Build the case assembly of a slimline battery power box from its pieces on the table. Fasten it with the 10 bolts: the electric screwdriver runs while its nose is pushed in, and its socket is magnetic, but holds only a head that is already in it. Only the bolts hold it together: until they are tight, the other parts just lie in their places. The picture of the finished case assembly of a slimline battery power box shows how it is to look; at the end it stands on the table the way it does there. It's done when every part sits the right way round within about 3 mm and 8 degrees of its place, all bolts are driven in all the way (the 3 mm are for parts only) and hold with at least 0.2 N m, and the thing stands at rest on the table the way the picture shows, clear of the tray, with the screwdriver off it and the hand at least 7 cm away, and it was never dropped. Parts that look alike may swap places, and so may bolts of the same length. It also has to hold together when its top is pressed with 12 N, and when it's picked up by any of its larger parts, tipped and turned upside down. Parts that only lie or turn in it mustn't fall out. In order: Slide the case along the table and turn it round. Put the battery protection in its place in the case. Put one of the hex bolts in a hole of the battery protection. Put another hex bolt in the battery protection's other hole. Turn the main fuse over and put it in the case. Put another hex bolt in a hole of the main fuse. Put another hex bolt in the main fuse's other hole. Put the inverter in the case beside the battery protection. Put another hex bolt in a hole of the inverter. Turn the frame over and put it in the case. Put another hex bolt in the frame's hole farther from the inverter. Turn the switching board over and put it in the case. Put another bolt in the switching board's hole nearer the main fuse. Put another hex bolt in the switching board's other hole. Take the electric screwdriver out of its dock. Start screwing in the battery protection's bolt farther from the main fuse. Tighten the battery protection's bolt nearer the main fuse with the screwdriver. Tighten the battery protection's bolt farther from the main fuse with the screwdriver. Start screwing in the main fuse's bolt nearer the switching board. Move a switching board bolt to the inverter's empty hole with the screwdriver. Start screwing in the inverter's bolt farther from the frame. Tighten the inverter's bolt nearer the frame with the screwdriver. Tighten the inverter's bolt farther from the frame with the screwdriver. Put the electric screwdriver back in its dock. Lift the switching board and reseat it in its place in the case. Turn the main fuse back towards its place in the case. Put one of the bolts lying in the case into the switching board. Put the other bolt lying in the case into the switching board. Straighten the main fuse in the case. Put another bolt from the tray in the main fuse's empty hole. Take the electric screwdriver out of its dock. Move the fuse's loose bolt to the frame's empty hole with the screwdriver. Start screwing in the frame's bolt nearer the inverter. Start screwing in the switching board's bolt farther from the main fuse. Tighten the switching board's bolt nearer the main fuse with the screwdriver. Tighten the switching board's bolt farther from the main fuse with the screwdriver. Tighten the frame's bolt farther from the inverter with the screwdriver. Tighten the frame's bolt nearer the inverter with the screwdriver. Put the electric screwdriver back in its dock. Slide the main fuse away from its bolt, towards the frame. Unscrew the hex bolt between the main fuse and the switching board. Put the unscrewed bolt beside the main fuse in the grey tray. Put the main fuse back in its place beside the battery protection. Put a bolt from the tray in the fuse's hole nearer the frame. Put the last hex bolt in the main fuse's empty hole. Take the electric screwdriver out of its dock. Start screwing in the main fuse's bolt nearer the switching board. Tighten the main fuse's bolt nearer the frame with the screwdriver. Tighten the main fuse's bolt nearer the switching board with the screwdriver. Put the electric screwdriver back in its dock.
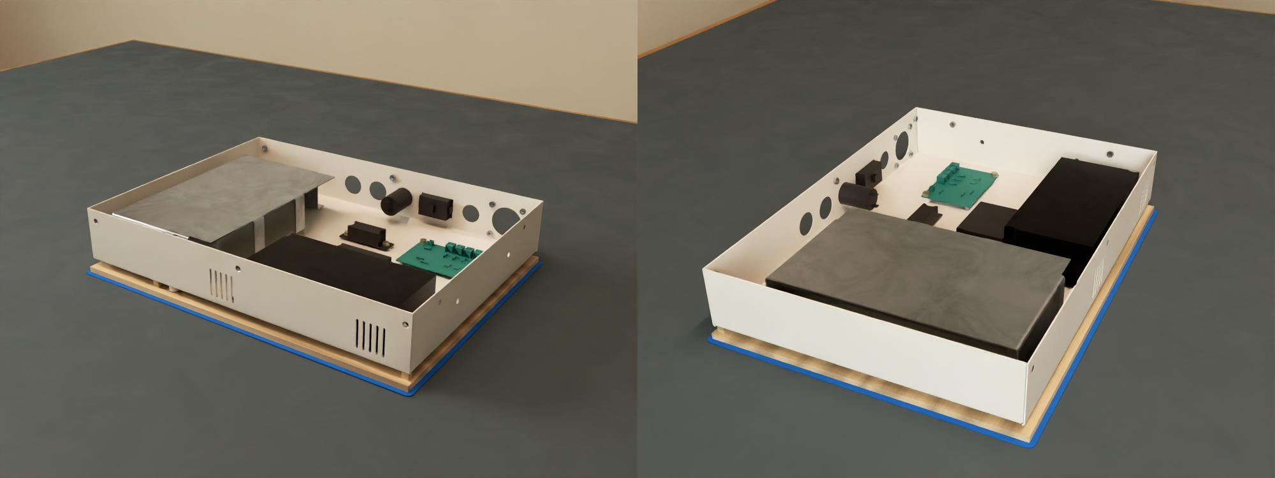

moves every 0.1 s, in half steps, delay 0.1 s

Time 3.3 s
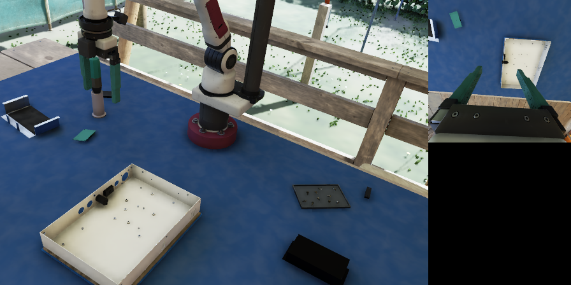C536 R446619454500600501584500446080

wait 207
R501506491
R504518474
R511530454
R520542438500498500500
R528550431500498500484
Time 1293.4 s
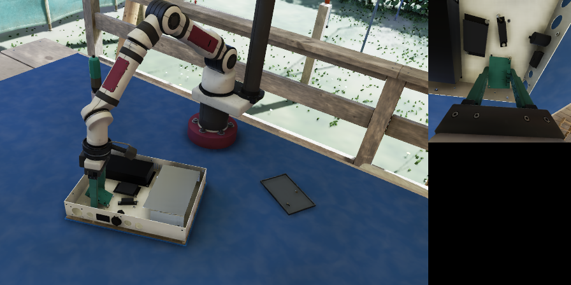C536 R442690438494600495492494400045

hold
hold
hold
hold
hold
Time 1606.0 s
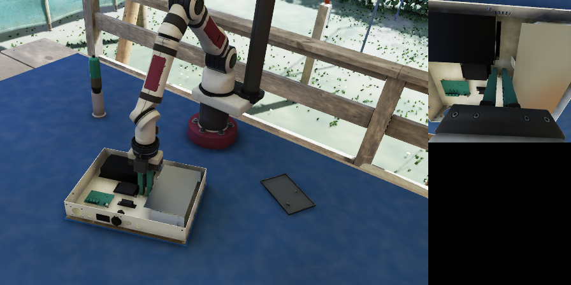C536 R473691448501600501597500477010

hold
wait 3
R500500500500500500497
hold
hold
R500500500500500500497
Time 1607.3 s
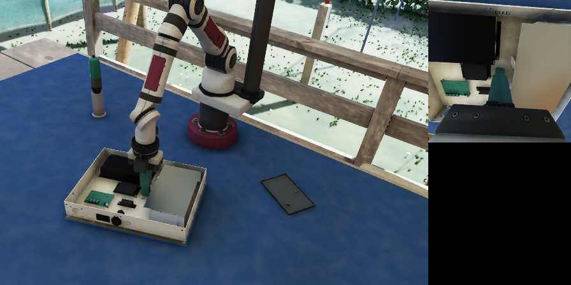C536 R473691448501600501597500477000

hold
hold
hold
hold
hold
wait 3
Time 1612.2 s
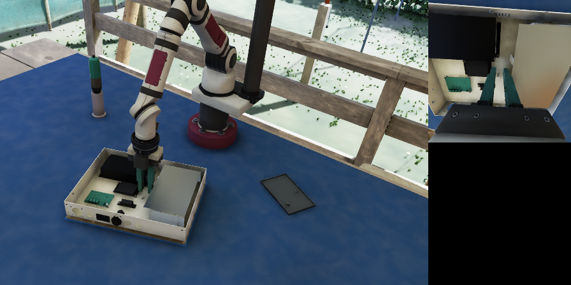C536 R473687447500600501597500477016

hold
hold
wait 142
R496502492500500500494
R492506477
R491510471
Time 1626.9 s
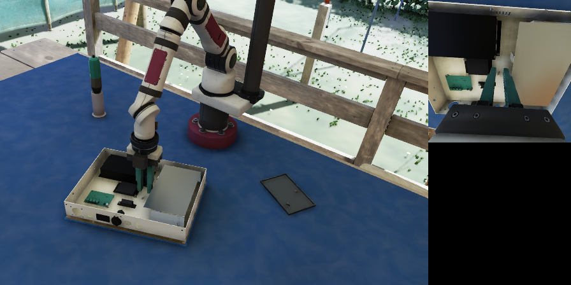C536 R472687446500600501597500477016

R496510482
R499510494
R500508500
hold
R500502500
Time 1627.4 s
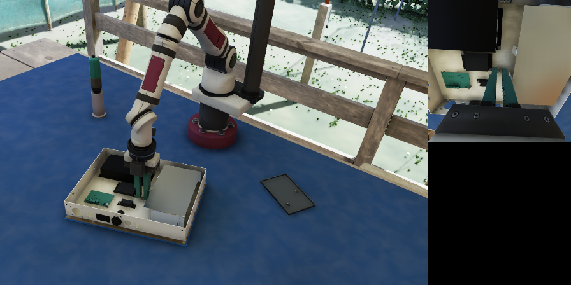C536 R471689443501600501597500477010

hold
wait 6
R500500500500498500500
R502502501
R502504501
R500506500
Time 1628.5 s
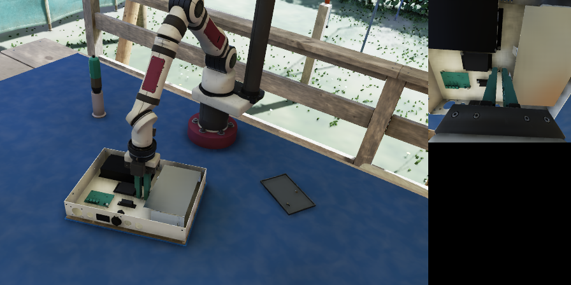C536 R471690443500600501597500478010

R500506500
R500504500
R500504500
R500504500
R500504500
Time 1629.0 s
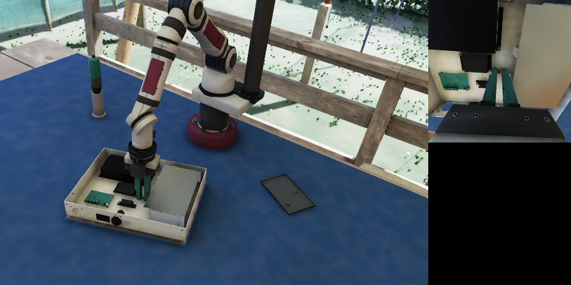C536 R471691443500600501597500478010

R500500500
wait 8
R500500500500500500497
hold
hold
R500500500500500500497
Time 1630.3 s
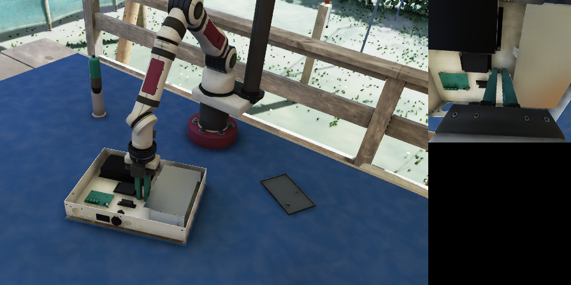C536 R471691443500600501597500478006

hold
hold
R500500500500500500505
hold
hold
hold
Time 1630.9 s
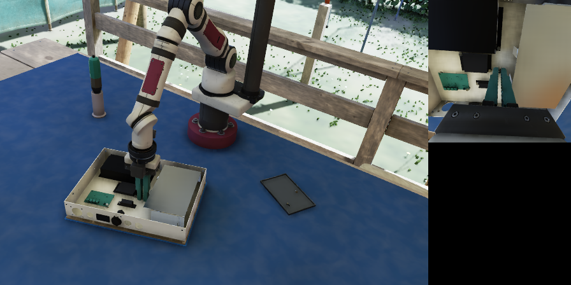C536 R471691443500600501597500478006

hold
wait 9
R500492500500504500500
R500480500500512500500
R500480500500522500500
R500490500502534501500
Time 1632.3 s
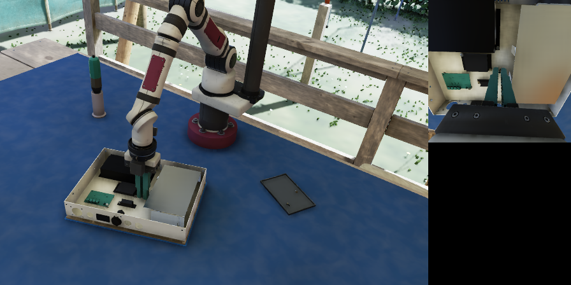C536 R471688443500600500596500472006

R500498500502540501500
R500500500500540500500
R502500501498542499500
R502500501500542500500
R502500501500542500500
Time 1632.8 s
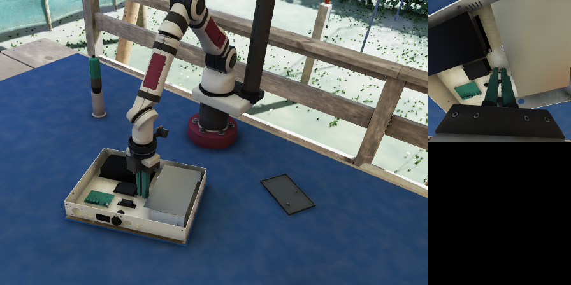C536 R471688443500600500579500438006

R502500501500542500500
R502500501500540500500
R502500501500540500500
R500500503500542500500
R502500504500542500500
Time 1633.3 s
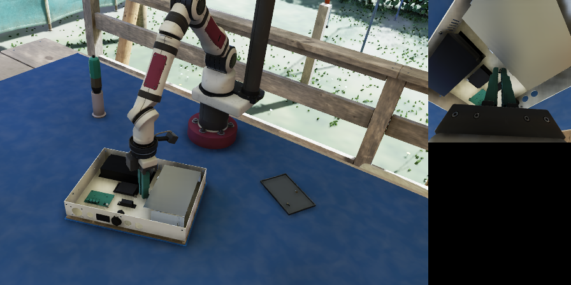C536 R472688443500600500549500413006

R503500502500542500500
R505498504500540500500
R505500504500540500500
R504502505500538500500
R502508504500528500500
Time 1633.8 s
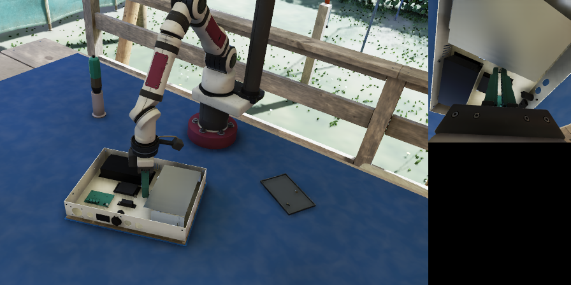C536 R473688444500600500512500401006

R502518501500516500500
R502520501
R500510500500500500514
R500502500500500500506
hold
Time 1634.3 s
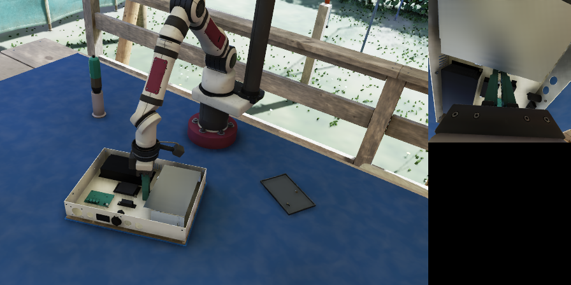C536 R473691445500600500502500400006

hold
hold
hold
hold
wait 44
R500490500
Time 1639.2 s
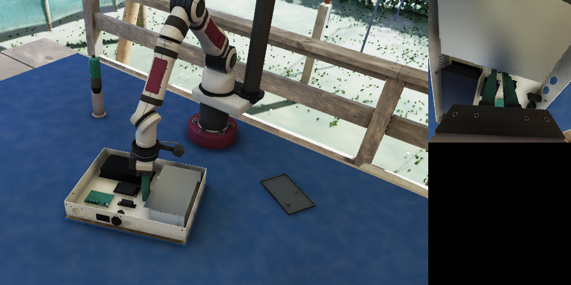C536 R473691445500600500502500400012

R500476500501500498500
R496466505505500494500
R491460513512500487500
R489458519519500477504
R491456523523500465500
